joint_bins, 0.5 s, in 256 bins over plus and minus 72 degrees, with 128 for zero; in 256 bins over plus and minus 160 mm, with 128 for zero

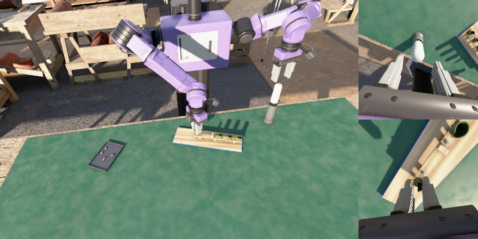R joints 123 14 43 105 -45 -59 146, 454 -63 53, 0 0 -100, 90 43 0, 19. L joints 153 70 45 120 -27 -117 -83, 403 304 257, 0 0 -100, 26 -97 0, 56. Torso joints 670. Base. Camera 1143 -174 779, -73 4 -68, 11 99 -7

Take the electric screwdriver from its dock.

127 127 127 127 127 130 128 40 123 131 126 132 118 135 126 153 128 128 128 128
